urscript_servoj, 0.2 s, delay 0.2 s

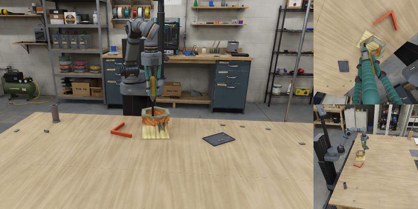R joints 3 -31 20 78 -28 97 7, 542 174 260, 1 3 -100, -15 -99 -3, 30. Torso joints 680. Base. Camera 1678 296 595, -94 -8 -33, -9 100 0
servoj([0.0505, -0.5392, 0.3563, 1.3625, -0.4875, 1.6885, 0.1295])
rq_move(195)
set_torso([0.680])
set_base([0.000, 0.000, 0.0000])

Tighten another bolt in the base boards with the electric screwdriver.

servoj([0.0543, -0.5427, 0.3679, 1.3792, -0.4739, 1.6590, 0.1414])
rq_move(215)
